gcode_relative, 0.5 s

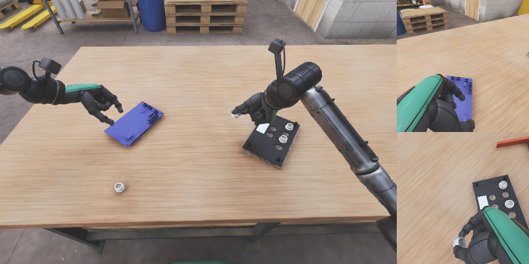R 547 -137 126, 26 70 -67, 42 -71 -57, 7, tips 15 31 124, 15 61 126, 6 44 65, -10 42 57, -22 41 52. L 534 233 133, -19 -54 -82, -97 21 9, 24, tips 15 -20 125, 15 -74 125, 6 -43 74, -10 -40 66, -21 -39 60. Base. Head -1 42. Camera 144 -2 516, 64 -2 -77, -2 -100 0

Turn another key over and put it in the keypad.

T1 G91 G1 X7.7 Y-46.6 Z-12.3 A-16.9 B-0.6 C11.2 S0.0
T2 G91 G1 X-4.1 Y62.5 Z-11.6 A19.6 B-6.2 C2.1 S23.5
